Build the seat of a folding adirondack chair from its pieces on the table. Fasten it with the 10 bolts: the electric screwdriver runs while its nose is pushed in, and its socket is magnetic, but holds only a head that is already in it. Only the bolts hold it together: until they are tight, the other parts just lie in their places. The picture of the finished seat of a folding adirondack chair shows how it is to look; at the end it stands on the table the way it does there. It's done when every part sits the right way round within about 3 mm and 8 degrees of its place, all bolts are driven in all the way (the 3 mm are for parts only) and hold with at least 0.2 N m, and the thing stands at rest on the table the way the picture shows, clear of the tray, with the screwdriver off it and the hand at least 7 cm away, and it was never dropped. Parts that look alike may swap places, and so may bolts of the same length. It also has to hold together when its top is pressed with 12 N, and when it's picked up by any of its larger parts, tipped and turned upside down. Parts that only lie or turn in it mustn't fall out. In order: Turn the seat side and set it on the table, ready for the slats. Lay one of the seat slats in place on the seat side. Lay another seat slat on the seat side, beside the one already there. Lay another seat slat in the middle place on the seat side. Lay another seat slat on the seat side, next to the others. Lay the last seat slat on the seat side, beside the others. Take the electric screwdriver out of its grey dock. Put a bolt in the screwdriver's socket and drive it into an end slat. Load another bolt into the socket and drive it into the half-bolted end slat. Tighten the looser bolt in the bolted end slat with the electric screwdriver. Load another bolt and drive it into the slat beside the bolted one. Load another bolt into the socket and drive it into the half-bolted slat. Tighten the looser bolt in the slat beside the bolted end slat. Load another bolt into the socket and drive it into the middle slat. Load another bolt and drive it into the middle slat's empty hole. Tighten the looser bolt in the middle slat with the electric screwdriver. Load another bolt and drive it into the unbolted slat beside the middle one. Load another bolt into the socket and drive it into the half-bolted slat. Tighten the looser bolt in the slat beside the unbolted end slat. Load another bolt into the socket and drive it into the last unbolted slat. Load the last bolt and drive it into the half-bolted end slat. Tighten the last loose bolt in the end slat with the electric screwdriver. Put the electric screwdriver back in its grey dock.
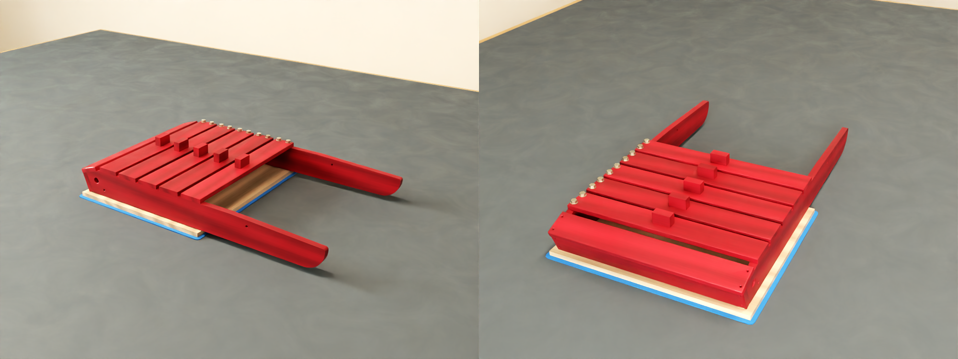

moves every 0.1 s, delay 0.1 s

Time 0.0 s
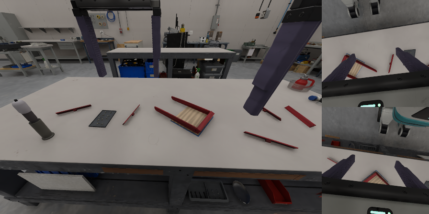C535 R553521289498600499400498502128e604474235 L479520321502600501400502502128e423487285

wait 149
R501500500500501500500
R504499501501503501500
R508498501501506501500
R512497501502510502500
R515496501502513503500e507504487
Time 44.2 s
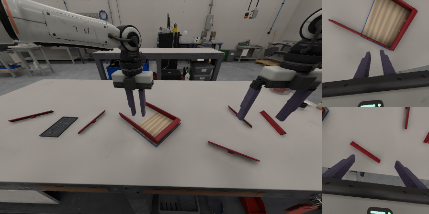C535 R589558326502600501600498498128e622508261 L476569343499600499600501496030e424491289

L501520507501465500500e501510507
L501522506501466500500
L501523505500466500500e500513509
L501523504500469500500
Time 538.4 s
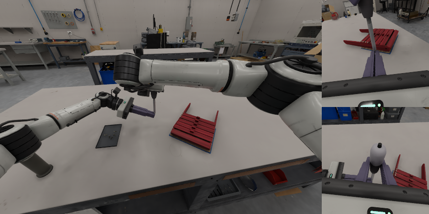C535 R493551367518555581598499479030e555517299 L491587364594535499499499400002e404555295

hold
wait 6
R499501499
R499500498
R499500498
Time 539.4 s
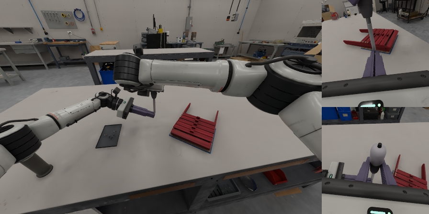C535 R493551367518555582598499479030e555517299 L491587364594535499499499400002e404555295

R499500498
hold
hold
hold
hold
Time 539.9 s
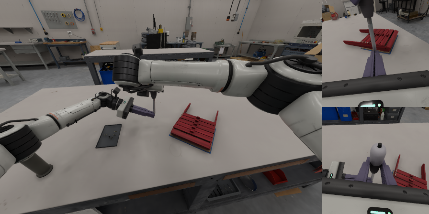C535 R493551366518555582598499479030e554517299 L491586364594535499499499400002e404555295

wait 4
R500499499
R500497499
R501497500
R501498501
R501501501
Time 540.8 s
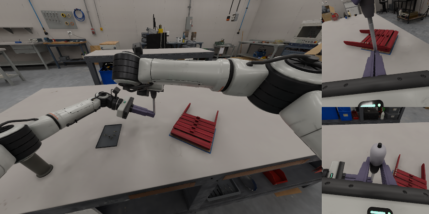C535 R493550366518555581598499479030e555517299 L491586364594534499499499400002e404555295

R500503501
R500503500
hold
R499501500
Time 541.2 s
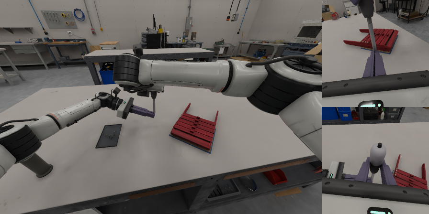C535 R493551366518555582598499479030e555517299 L491587364594535499499499400002e404555295

R500501501
hold
hold
R501501500
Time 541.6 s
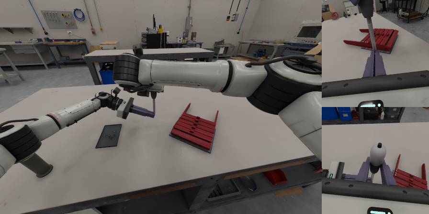C535 R493551367518555581598499479030e554517299 L491587364594535499499499400002e404555295

R502501499
R501501499
R500501499
R498501499
